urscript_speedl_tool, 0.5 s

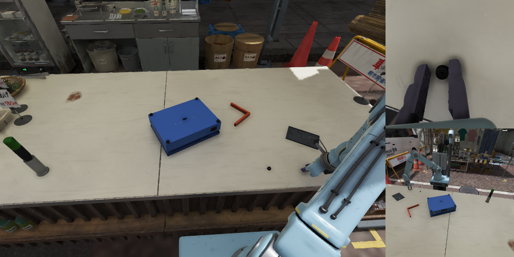R 501 689 439, -24 91 35, 83 0 55, 24. Base. Camera 704, 0 72 70, 100 0 0

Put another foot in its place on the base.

speedl(in_tool([0.002, -0.002, -0.001, 0.00, 0.00, 0.00]), a=5)
rq_move(210)
set_base([0.000, 0.000, 0.000])
